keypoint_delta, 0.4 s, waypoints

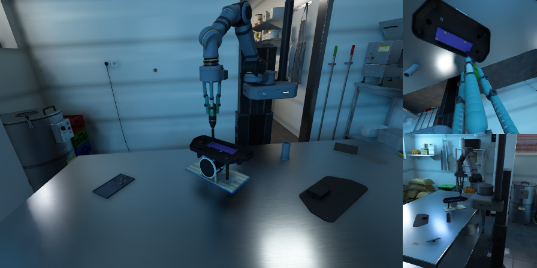R 39 235 857, 0 100 3, -91 1 -41, 35. Base. Camera 512, -2 37 93, 100 5 0

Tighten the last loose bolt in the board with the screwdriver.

R499505504469500485534500514 B500500500
